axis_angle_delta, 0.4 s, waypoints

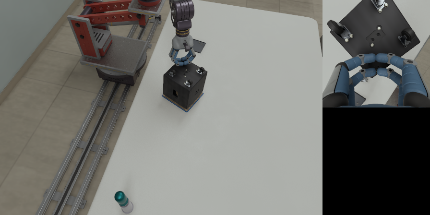R 658 -604 176, 11 -20 -97, -87 -48 0, 0, tips 19 -7 130, 18 7 130, -18 9 131, -18 -9 131. Base. Camera 774 -1386 1001, -15 52 -84, 96 27 0

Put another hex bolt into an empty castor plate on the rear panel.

position: 0.0 -0.4 2.5; rotation: -0.17 -0.05 0.98 3.0; thumb: 0.0 0.2 -0.1; index: 0.0 -0.3 -0.2; middle: 0.0 -0.5 -0.3; ring: 0.0 0.5 -0.3
